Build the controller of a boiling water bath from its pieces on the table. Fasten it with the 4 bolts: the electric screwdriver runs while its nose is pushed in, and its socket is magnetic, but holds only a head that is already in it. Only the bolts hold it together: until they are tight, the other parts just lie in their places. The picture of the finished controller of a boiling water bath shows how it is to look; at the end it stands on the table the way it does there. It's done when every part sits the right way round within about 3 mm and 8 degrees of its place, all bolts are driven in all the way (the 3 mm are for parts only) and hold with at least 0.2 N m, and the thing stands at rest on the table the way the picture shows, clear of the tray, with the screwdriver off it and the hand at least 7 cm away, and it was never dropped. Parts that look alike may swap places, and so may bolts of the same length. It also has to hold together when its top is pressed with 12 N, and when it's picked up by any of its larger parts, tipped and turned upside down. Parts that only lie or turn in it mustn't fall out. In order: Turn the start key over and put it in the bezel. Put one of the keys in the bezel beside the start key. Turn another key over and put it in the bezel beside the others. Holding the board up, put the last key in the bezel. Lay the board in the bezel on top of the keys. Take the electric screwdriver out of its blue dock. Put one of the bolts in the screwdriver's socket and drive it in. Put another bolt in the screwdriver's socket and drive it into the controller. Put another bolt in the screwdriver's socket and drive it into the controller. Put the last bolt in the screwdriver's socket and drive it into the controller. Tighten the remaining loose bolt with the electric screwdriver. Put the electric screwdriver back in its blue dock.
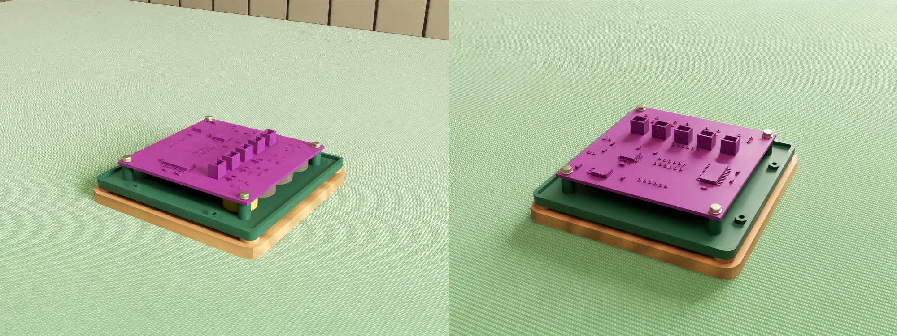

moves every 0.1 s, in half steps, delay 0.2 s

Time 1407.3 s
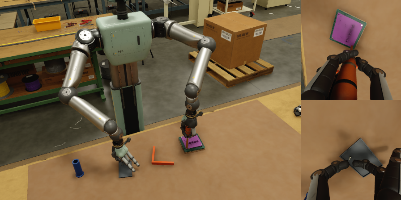C537 R442794492502600500585499448006t500487629i523601630m500511631r477603629e380687519 L540762515495600506553507415022t500518645i523509641m500478647r477508641e566648569

hold
hold
Li500501499
hold
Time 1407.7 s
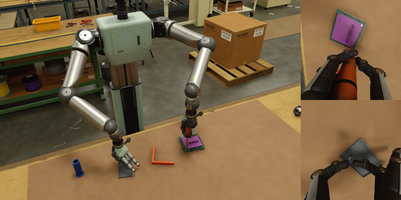C537 R442794492502600500585499448006t500487629i523601630m500511631r477603629e380687519 L540762515495600506553507415022t500518645i523508642m500478647r477508641e566648569

hold
hold
Li500499501
hold
